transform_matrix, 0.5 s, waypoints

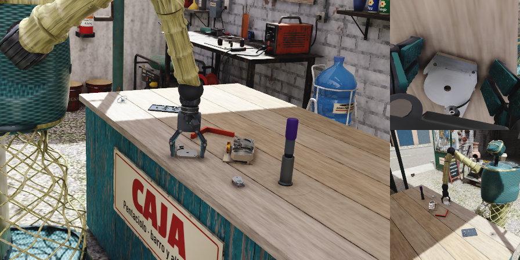R 621 -286 18, 0 -4 -100, -99 17 0, 91. Base. Camera 343 -1969 643, 17 94 -30, 99 -16 6
matrix: -0.169 -0.986 -0.002 0.621 -0.985 0.169 -0.038 -0.286 0.037 -0.005 -0.999 0.018; gripper: 0.091
base: 0.000 0.000 0.000

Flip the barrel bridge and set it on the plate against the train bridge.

matrix: -0.164 -0.986 0.000 0.622 -0.986 0.164 -0.024 -0.276 0.024 -0.004 -1.000 0.018; gripper: 0.096
